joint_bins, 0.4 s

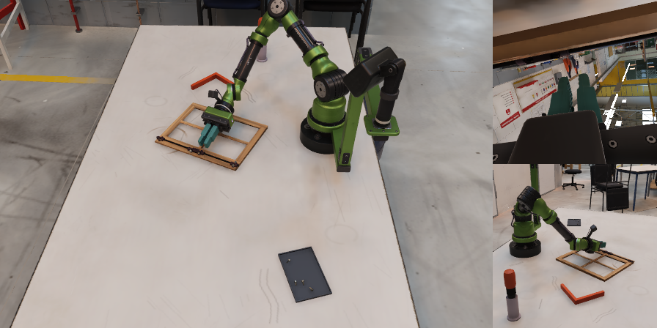R joints 59 60 48 124 61 41 8, 402 99 57, 40 87 -30, -91 42 1, 11. Camera 219 1229 1043, 3 -72 -69, -100 -4 -1

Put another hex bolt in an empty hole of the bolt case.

127 124 127 129 129 130 127 60
